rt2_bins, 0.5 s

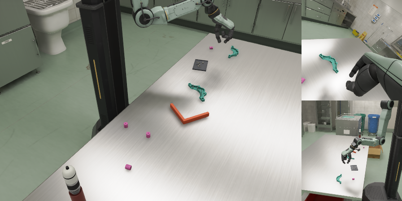R 505 274 890, 0 0 -100, 98 21 0, 4, tips 20 39 147, 22 72 148, 8 52 87, -14 49 78. Base. Camera 694 -1130 1542, -33 71 -63, 91 41 -1

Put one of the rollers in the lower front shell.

0 82 195 89 127 128 140 215 128 128 128 128 128 128 128 128 129 128 128 128 128 128 128
